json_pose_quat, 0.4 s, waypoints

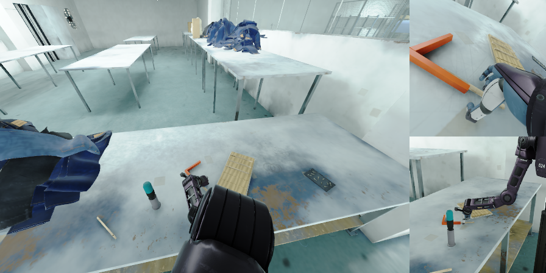R 266 -533 10, 16 -9 -98, -50 -87 0, 37, tips 13 5 95, 13 73 96, 5 36 62, -8 34 56, -18 33 50. Base. Head -70 39. Camera 78 -83 789, 26 -73 -63, -94 -33 0
{"arm": {"position": [0.266, -0.533, 0.010], "rotation": [0.023, 0.961, -0.259, 0.091], "gripper": 0.037, "thumb": [0.013, 0.005, 0.095], "index": [0.013, 0.073, 0.096], "middle": [0.005, 0.036, 0.062], "ring": [-0.008, 0.034, 0.056], "little": [-0.018, 0.033, 0.050]}, "base": [0.000, 0.000, 0.000], "head": [-1.230, 0.682]}

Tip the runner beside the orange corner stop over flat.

{"arm": {"position": [0.279, -0.526, 0.011], "rotation": [-0.001, 0.967, -0.255, 0.004], "thumb": [0.012, 0.005, 0.096], "index": [0.013, 0.074, 0.096], "ring": [-0.009, 0.034, 0.055]}, "head": [-1.228, 0.682]}
